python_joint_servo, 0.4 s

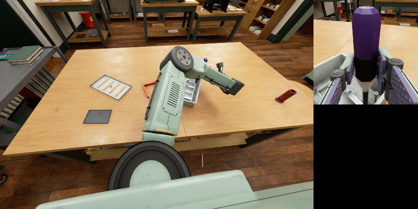R joints 16 105 119 88 -38 -99 59, 794 -401 902, 96 21 -21, 21 -98 -1, 30. Torso joints 614. Base. Head -8 54. Camera 229 -10 1334, 58 -8 -81, -14 -99 0
arm.servo_j([0.278, 1.839, 2.083, 1.534, -0.656, -1.734, 1.037])
arm.gripper.move(0.030)
torso.move(0.614)
base.move(0.000, 0.000, 0.000)
head.move(-0.138, 0.942)

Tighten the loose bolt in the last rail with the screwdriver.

arm.servo_j([0.277, 1.844, 2.077, 1.534, -0.657, -1.734, 1.040])
arm.gripper.move(0.000)
